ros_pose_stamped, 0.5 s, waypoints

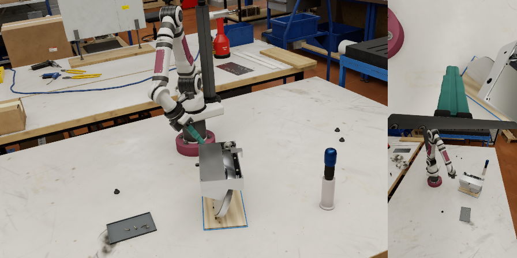R 234 -60 156, 6 51 -86, 97 17 16, 0. Camera 1382 -471 818, -85 29 -45, 37 92 -10
pose: {position: {x: 0.2343, y: -0.0601, z: 0.1558}, orientation: {x: -0.605, y: -0.751, z: -0.223, w: 0.142}}
gripper: {position: 0.0000}

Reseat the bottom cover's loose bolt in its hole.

pose: {position: {x: 0.2250, y: -0.0862, z: 0.1116}, orientation: {x: -0.758, y: -0.535, z: -0.319, w: 0.194}}
